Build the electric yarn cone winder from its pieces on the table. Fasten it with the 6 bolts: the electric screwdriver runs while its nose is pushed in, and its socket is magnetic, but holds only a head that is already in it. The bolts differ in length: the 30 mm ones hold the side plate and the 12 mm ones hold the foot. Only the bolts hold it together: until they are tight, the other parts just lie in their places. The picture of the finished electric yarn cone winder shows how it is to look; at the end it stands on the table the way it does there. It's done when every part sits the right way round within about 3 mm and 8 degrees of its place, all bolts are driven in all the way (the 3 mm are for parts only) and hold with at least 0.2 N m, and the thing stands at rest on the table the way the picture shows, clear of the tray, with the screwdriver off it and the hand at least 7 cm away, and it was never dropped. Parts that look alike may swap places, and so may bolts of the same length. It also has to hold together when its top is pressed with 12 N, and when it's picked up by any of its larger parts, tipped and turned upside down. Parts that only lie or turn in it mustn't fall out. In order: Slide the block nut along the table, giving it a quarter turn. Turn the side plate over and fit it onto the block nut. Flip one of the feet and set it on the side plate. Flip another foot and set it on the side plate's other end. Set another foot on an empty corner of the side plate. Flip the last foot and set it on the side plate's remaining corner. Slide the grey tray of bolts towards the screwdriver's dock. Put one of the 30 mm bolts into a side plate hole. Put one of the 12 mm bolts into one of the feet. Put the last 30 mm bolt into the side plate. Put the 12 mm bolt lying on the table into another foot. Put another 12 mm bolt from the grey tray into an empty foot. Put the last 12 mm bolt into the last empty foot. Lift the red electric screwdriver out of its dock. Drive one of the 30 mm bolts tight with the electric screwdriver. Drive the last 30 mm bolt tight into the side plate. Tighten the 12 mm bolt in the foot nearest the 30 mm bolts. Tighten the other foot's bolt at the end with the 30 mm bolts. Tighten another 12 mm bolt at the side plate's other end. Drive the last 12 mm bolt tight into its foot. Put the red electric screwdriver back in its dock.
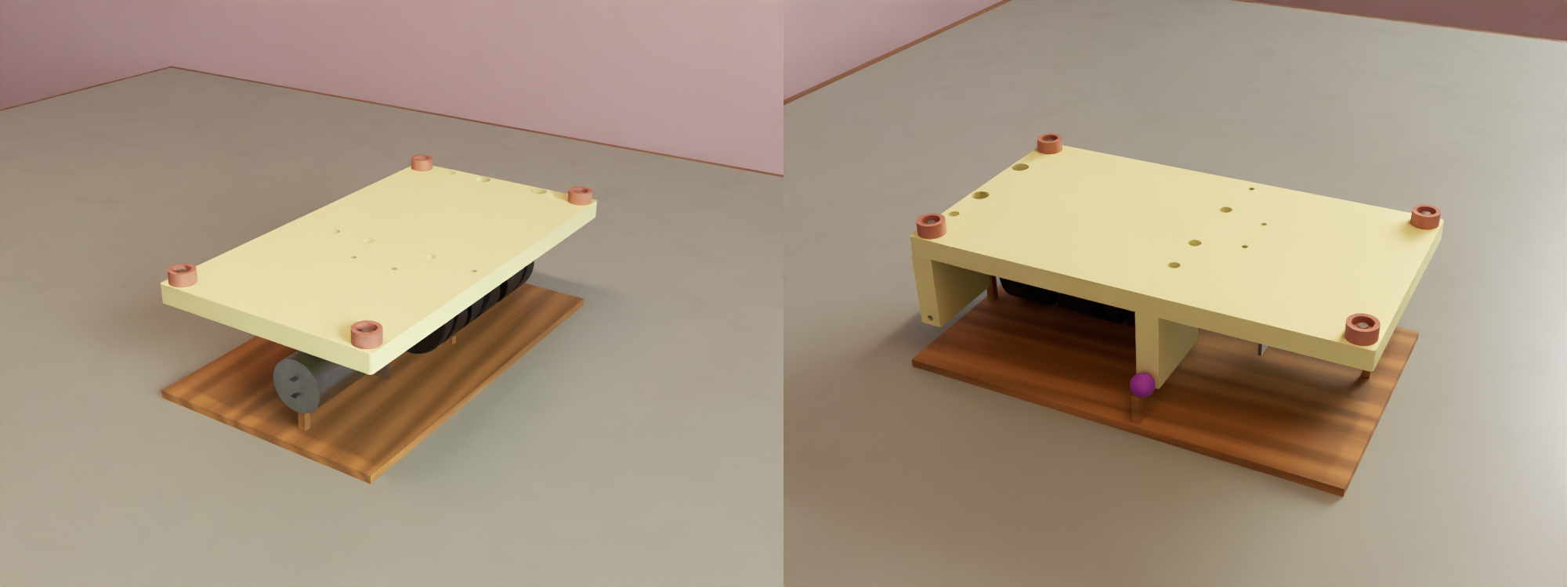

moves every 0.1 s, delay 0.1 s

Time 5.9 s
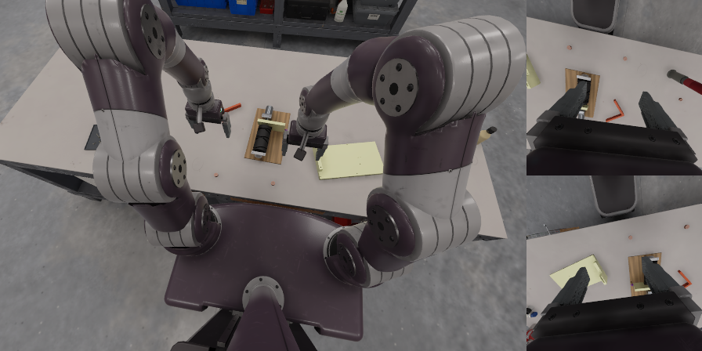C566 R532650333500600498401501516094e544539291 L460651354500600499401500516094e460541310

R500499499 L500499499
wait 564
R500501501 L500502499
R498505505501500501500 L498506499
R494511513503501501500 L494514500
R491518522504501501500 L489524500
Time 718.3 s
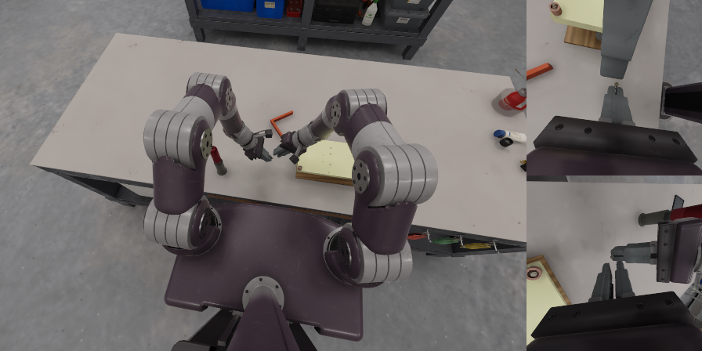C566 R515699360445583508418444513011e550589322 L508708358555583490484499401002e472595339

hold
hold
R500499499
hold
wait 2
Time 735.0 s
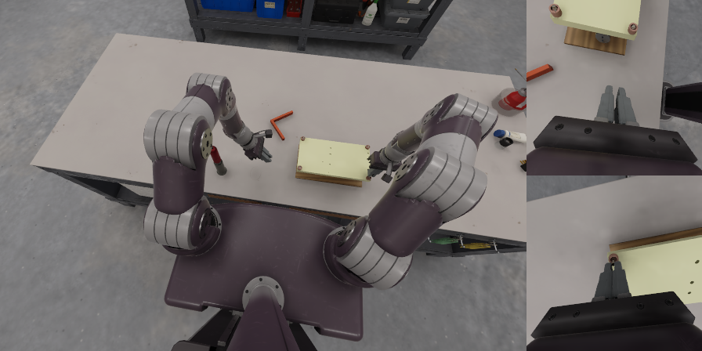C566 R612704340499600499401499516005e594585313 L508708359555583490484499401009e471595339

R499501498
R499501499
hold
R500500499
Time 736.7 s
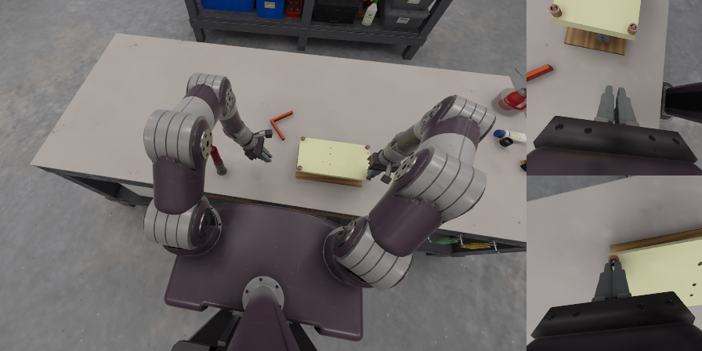C566 R613706340499600499401499516005e594586313 L508708359555583490484499401009e471595339

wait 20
R498499498
R498498498
R498498499
hold
R499500500
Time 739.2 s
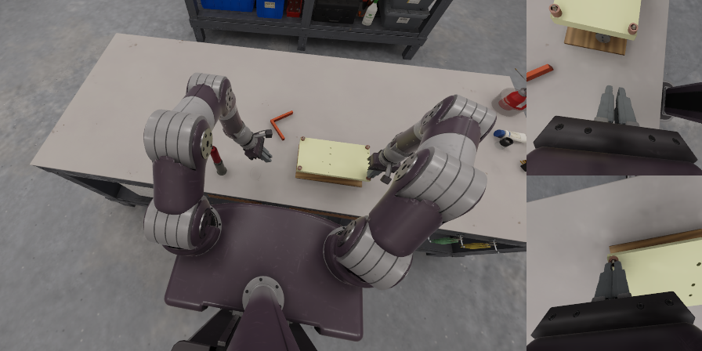C566 R612705339499600499401499516005e594586313 L508708359555583490484499401009e471595339

hold
R499500499
R499500499
R499501499
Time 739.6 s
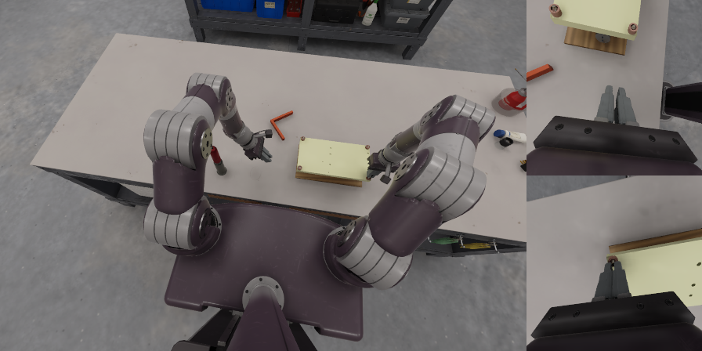C566 R612706339499600499401499516005e594586313 L508708359555583490484499401009e471595339

hold
R500501500
hold
R499500500
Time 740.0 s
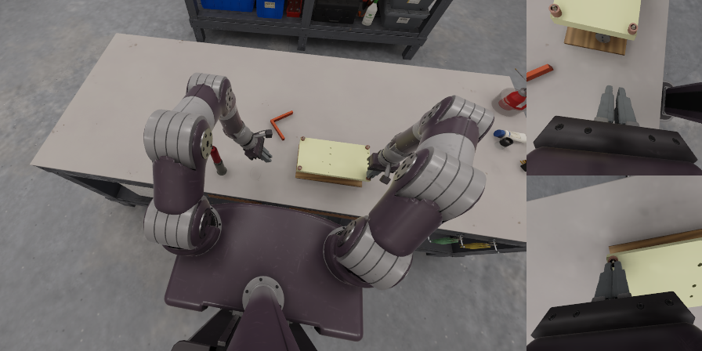C566 R612706340499600499401499516005e594587313 L508708359555583490484499401009e471595339

R499500500
R499501500
R499502500
R499502499
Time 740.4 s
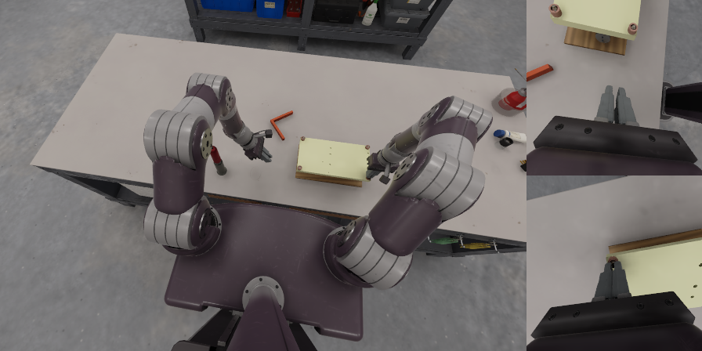C566 R612707340499600499401499516005e594588313 L508708359555583490484499401009e471595339

R499502499
hold
R500499499
hold
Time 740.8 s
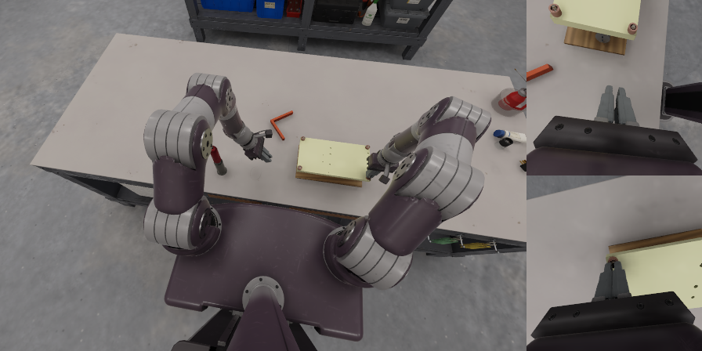C566 R612707340499600499401499516005e594588314 L508708359555583490484499401009e472595339

hold
R499499499
hold
hold
hold
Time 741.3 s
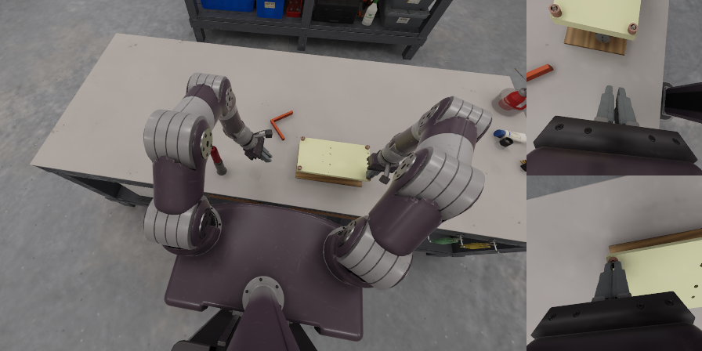C566 R612707340499600499401499516005e594588313 L508708359555583490484499401009e471595339

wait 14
R499500499
hold
hold
R500500500
R499500500
hold
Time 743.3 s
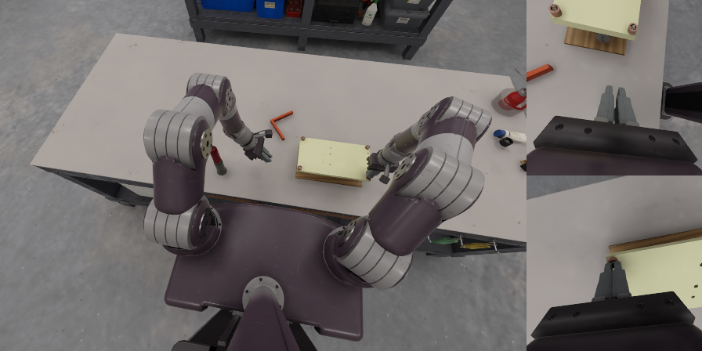C566 R612707340499600499401499516005e594588314 L508708359555583490484499401009e471595339

R498500498
R499500497
R500500498
R500500500
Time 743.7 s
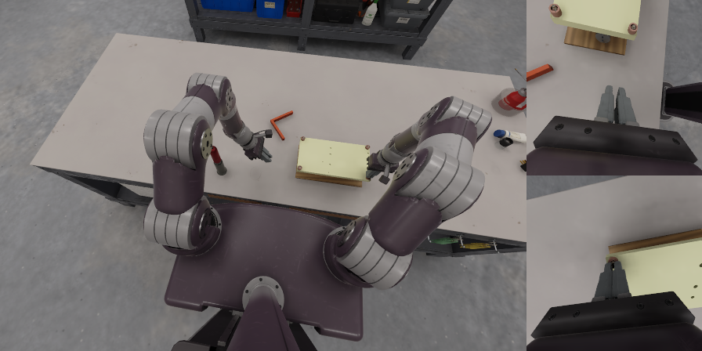C566 R612707340499600499401499516005e594588313 L508708359555583490484499401009e471595339

hold
hold
R499500499
hold
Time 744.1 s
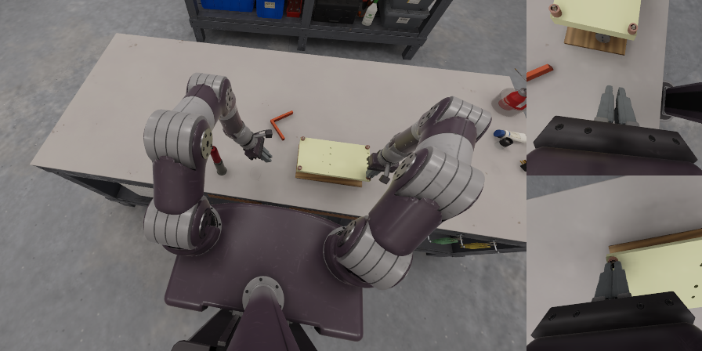C566 R612707340499600499401499516005e594588314 L508708359555583490484499401009e471595339

hold
hold
hold
hold
hold
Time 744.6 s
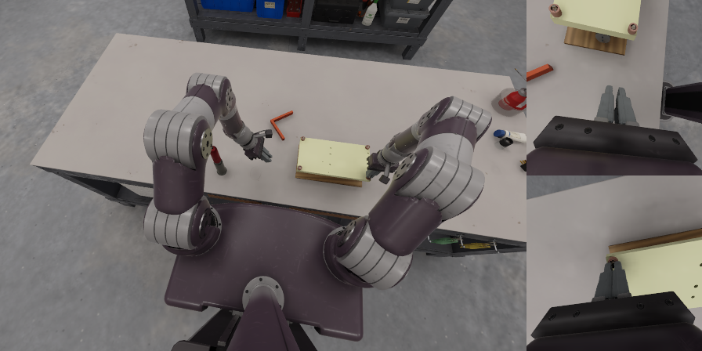C566 R612707340499600499401499516005e594588313 L508708359555583490484499401009e471595339

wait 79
R499500499500500500522
hold
hold
hold
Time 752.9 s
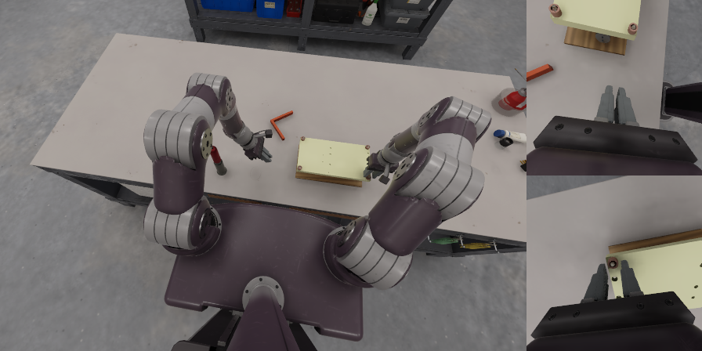C566 R612707340499600499401499516027e594588313 L508708359555583490484499401009e471595339

L498497499501501500504
R499495499 L494488499503503501500
R499491499 L488476499505507502503
R500486499 L479460499509514505500
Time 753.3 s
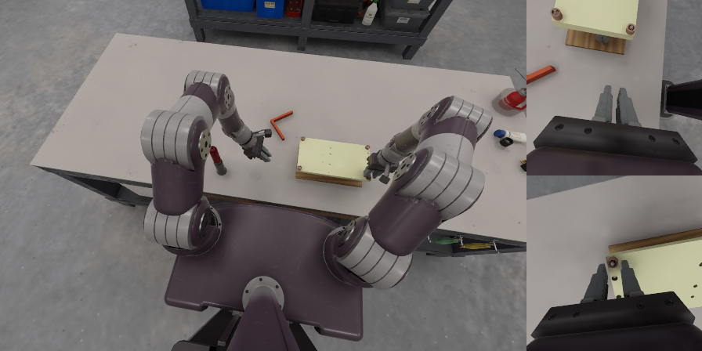C566 R612706340499600499401499516027e594588313 L507704359554584491481502402016e471593338

R500483498 L470449499513521507507
R499484498 L465447498514525508500
R499489499 L464451497513527509507
R499495500 L463460498513528510500
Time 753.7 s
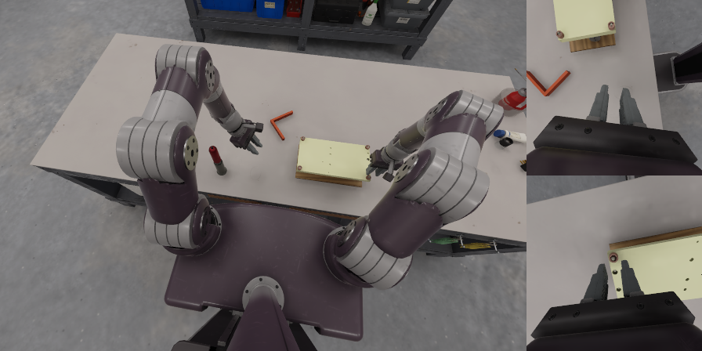C566 R612700340499600499401499516027e593583312 L495684358543590493452516414030e466573332

L463468498512528510506
L463473498510529510500
L463477497509529510507
L462480498508529511500
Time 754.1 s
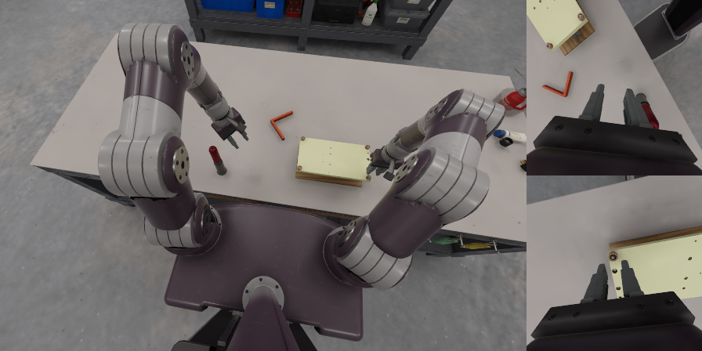C566 R612700340499600499401499516027e593582312 L477670358527596495417521448043e461557321

L462483498508529511506
L462490498506530511500
L462498499505530511506
L464508499504529511500
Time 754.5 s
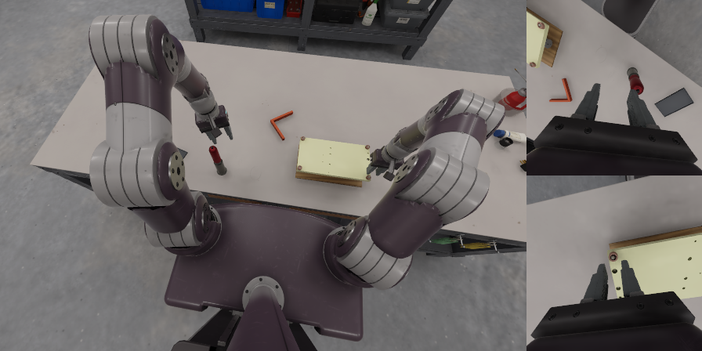C566 R612700340499600499401499516027e593582312 L464666358513599497402512484055e458553317

L467516499503526511500
L478524498502517508500
L490528498501508504500
L497519498
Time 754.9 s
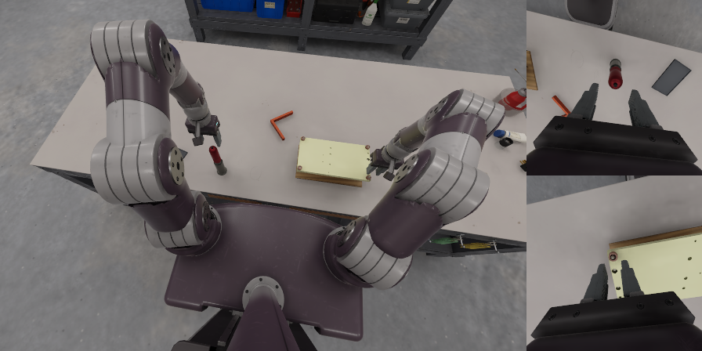C566 R612700340499600499401499516027e593582312 L453674357501600499401501515055e456556320

L499507499
hold
hold
hold
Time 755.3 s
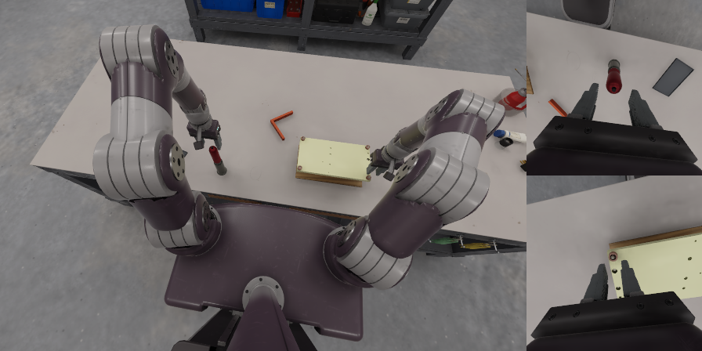C566 R612700340499600499401499516027e593582312 L453677357500600499401500516055e455559322

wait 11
L499500499
L499504499
L500510499
L500517499
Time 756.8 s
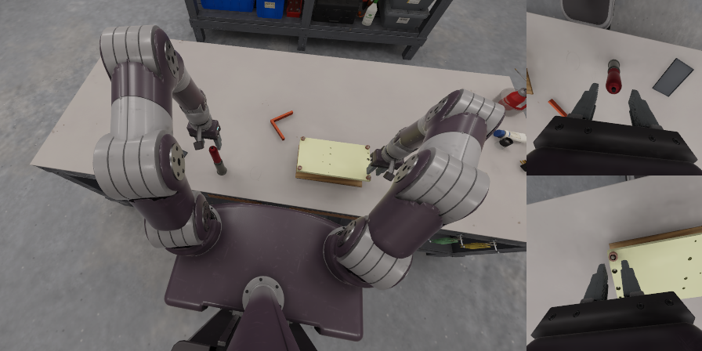C566 R612700340499600499401499516027e593582312 L452678357500600499401500516055e455560323

L500522499
L500525498
L500526498
L499526499
